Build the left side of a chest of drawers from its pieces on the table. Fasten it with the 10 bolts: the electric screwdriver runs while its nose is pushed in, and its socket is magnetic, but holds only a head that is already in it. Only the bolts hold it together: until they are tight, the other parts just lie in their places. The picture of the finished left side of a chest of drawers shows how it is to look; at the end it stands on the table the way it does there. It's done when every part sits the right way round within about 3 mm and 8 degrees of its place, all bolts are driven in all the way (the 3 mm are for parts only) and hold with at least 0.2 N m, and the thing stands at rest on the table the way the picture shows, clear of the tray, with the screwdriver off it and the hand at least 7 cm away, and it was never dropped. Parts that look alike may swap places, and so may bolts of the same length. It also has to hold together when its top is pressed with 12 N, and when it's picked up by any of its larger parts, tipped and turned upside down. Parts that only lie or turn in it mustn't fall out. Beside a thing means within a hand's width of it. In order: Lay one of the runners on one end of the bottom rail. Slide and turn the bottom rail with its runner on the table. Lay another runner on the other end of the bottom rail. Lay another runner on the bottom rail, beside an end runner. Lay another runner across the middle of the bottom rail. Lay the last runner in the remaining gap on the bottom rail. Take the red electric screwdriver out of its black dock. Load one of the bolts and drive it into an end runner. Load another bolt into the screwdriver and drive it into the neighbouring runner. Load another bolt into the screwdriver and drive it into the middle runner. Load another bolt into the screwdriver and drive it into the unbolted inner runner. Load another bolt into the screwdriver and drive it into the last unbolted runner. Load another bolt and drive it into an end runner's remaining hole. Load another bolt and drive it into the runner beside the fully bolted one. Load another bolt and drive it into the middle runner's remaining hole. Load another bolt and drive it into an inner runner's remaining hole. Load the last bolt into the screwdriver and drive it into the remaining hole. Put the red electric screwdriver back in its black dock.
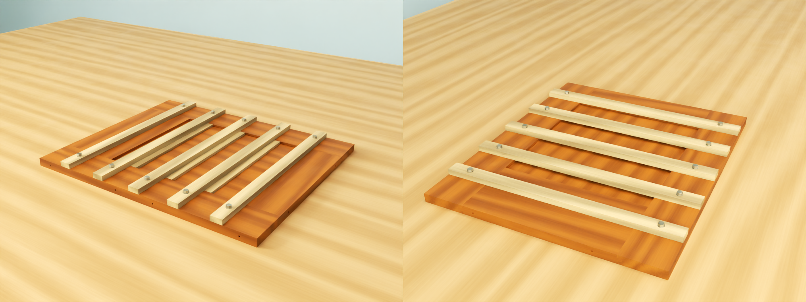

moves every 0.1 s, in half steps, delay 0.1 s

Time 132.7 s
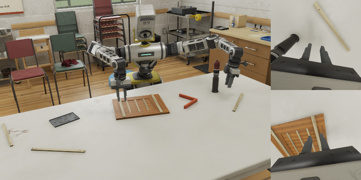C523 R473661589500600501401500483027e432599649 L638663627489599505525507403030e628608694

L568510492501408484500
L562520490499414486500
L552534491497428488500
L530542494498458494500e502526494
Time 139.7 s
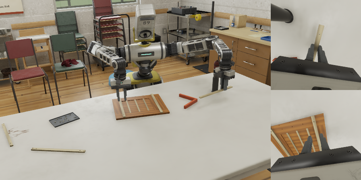C523 R473661589500600501401500483027e432599649 L620664618502600500543499410013e623607689

L397504482500550500500
L399506482500550500500
L399506482500550502500
L399504482500550502500
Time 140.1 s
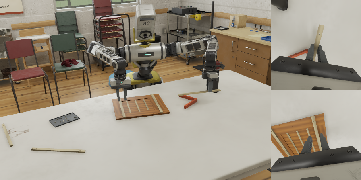C523 R473661589500600501401500483027e432599649 L597664613501600500506500400013e617606681

L399506482500550500500
L399504482500550500500e451492457
L399504482500550500500
L399504482500550500500
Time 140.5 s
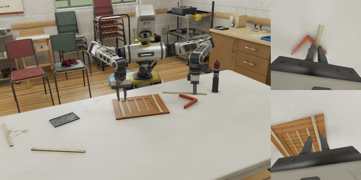C523 R473661589500600501401500483027e432599649 L575665609501600500468500405013e606605672

L399506480500550500500
L399504480500550502500
L399504482498550502500
L397504482498550500500
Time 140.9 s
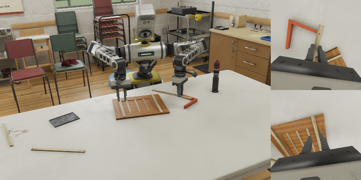C523 R473661589500600501401500483027e432599649 L552666605501600500434501425013e592607663

L395502482498550500500
L397504482500550500500
L399504482500550500500
L399506482500550500500
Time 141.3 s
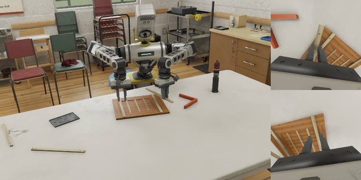C523 R473661589500600501401500483027e432599649 L530667601501600500411501455013e571611657

L411516483498544500500
L439538490498530502500
L468550494498516502500
L490546497500506500500
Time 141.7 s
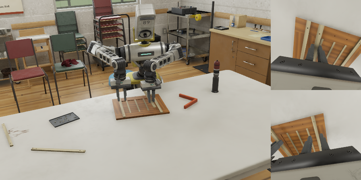C523 R473661589500600501401500483027e432599649 L513673598500600499402500481013e556617656

L498532498500502500500
hold
hold
L500498500
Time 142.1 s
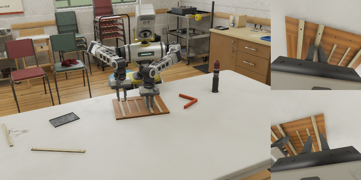C523 R473661589500600501401500483027e432599649 L512678598500600499401500483013e555619656

hold
L500500500
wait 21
L500502502
L498504502
L498504500
L500504500
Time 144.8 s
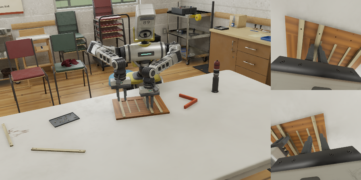C523 R473661589500600501401500483027e432599649 L512679598500600499401500483013e555620656

L502506500
hold
L500502500
hold
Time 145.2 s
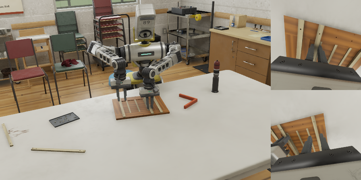C523 R473661589500600501401500483027e432599649 L512680598500600499401500483013e556620656

hold
L500500500500502500500
hold
L500500500500500500500
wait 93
L500500500500500500515
L500500500500500500513
hold
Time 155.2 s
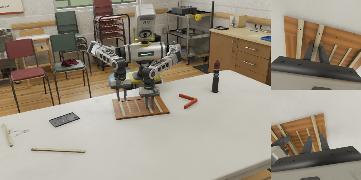C523 R473661589500600501401500483027e432599649 L512680598500600499401500483026e556620656

hold
L500496500
L500482500
L502464504
L511446511
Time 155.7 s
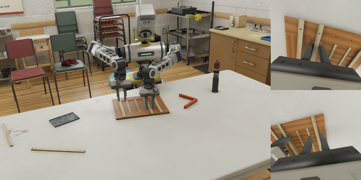C523 R473661589500600501401500483027e432599649 L512677598500600499401500483026e556618656

L524438525
L541452542
L553470555
L557478557e593462520
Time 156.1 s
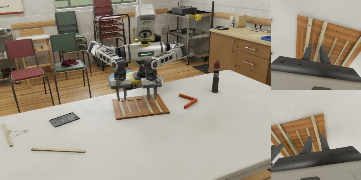C523 R473661589500600501401501483027e432599649 L520665607500600498401500483026e572609658

L553482553
L541488542
L526494527
L513498511
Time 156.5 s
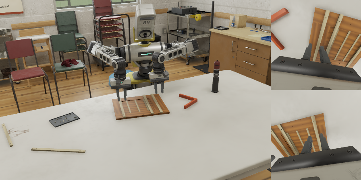C523 R473661589500600501401500483027e432599649 L529662615500600498401500483026e585604662

hold
L500500500500500500500
hold
hold
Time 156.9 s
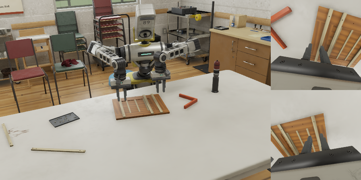C523 R473661589500600501401500483027e432599649 L530662616500600498401500483026e586604662

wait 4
B499500500
B492500500
B479500500
B465500500
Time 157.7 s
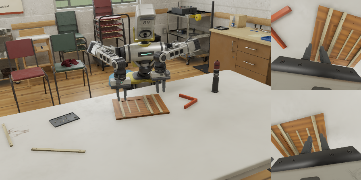C523 R472661591500600501401500483027e432599653 L530663618500600499401500483026e585604666

B454500500
B446500500
B441500500
B439500500
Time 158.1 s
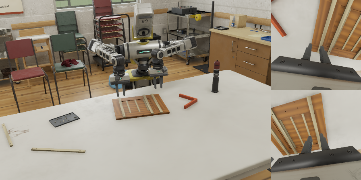C523 R469661612500600501401500483027e429599675 L527662639500600499401500483026e582604688

L500500500 B442500500
B447500500
B455500500
B466500500
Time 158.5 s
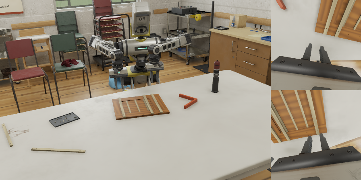C523 R466661637500600501401500483027e425599699 L523662664500600498401500483026e579604712

B480500500
B493500499
R496502500 L496502496 B500500493
R484502503500502500500 L488502497500502500500 B501500484
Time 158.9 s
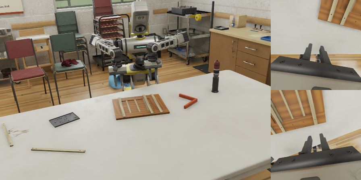C523 R463661645500600501401500484027e423599705 L521662671500600498401500484026e577604716

R468500508500506500500 L474500498500506500500 B500500473
R459500512500508500500 L466498496500508500500 B500500463
R457500515500508500500 L464500496500510500500 B500500454
R459500516500508500500 L464500500500510500500 B500500446
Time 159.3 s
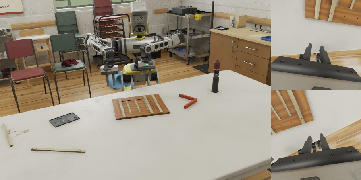C523 R444661651500600500400500497027e408598717 L505662669500600498400500497026e563605707

R463500518500508500500 L466500502500508500500 B499500438
R465500518500508500500 L468500502500506500500 B499500432
R471498518500506500500 L472500504500506500500 B500500427
R479500515502506500500 L480500505500506500500 B500500424
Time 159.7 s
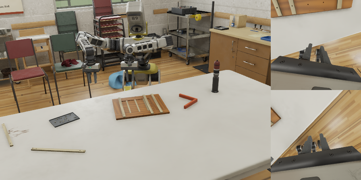C523 R411661670500600500402500522027e390598743 L474662672500600499403500522026e539605697

R485500513 L486500505498504500500 B500500422
R491500511500502500500 L490500505498502500500 B500500422
L494500502 B500500423
R500500500 L500500498 B500500425
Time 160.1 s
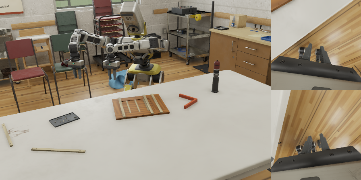C523 R383661697501600500412501547027e381598772 L444662683500600498412500547026e513605692

R504498494 L506500496 B500500430
R509500487500498500500 L510500493500498500500 B500500435
R513500481500496500500 L515500489500496500500 B500500442
R513500475500494500500 L517500487500494500500 B500500450
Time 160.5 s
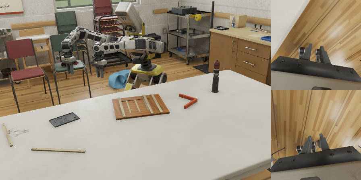C523 R367661722501600500423501563027e381598794 L425662696499600499423500564026e495605690

R514500469502494500500 L521500483500494500500 B500500459
R516500465502492500500 L523500479500492500500 B500500468
R518500463500492500500 L525500476500492500500 B500500478
R520500459500492502500 L529500476500492500500 B500500489
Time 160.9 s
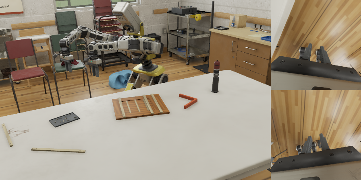C523 R363661731501600500427501568027e383599799 L419662701499600498427501569026e490605687

R519500457500490502500 L529500474500490500500 B504500498
R518500461500492500500 L525500476502492500500 B513500501
R510502473500496500500 L515500485502496500500 B525500500
R503502488500498500500 L506502494500498500500 B537500500
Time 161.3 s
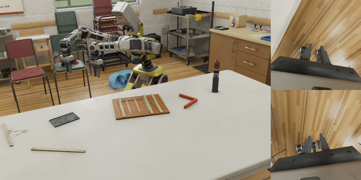C523 R363661719500600501424500564027e382599788 L420662693499600499424500565026e491604679

R502500494 L502502498500498500500 B547500500
L502502498 B555500500
B561500500
B564500500
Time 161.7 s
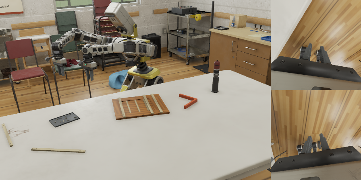C523 R350661704500600500423500564027e367599770 L408662678499600499423500564026e476604661

B563500500
B560500500
B555500501
B548500501
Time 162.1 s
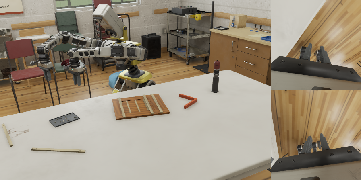C523 R332661683500600501423500564027e349599750 L389662657499600499423500564026e459604641

B538500500
B527500500
B515500500
L500498500 B505500502
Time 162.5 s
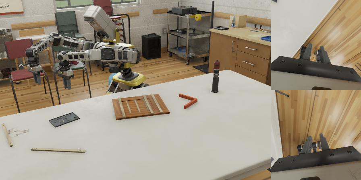C523 R322661671501600501423500564027e340599740 L379663645499600499423500564026e450604632

R504498496500498500500 L504498498 B501500507
R507500486500496500500 L512498493500496500500 B503500515
R512502473500494500500 L519500485500494500500 B506500525
R518502467500492500500 L523502481500494500500 B509500533
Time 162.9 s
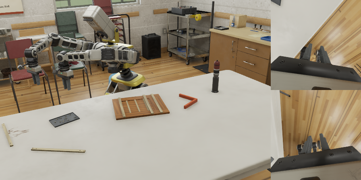C523 R325661661501600501419500558027e341600731 L384662639499600499419500559026e456604630

R522500467500492500500 L525500480500492500500 B511501541
R520500469500494500500 L525500482500492500500 B513501549
R522500471500494500500 L527500484500494500500 B514501556
R521500475500494500500 L523500489500494500500 B516500561
